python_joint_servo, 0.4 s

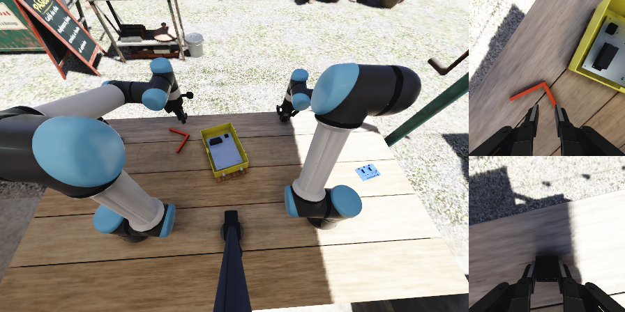R joints -7 23 111 134 90 6, 621 -355 42, 0 0 -100, -22 -97 0, 31. L joints 7 5 111 117 90 -44, 531 227 171, 0 0 -100, -77 -63 0, 26. Camera -94 -4 847, 50 -3 -87, -6 -100 0
right.servo_j([-0.122, 0.401, 1.934, 2.333, 1.572, 0.103])
right.gripper.move(0.031)
left.servo_j([0.120, 0.093, 1.945, 2.046, 1.570, -0.765])
left.gripper.move(0.026)

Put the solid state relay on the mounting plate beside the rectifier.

right.servo_j([-0.122, 0.392, 1.929, 2.318, 1.572, 0.103])
right.gripper.move(0.001)
left.servo_j([0.132, 0.089, 1.947, 2.049, 1.570, -0.758])
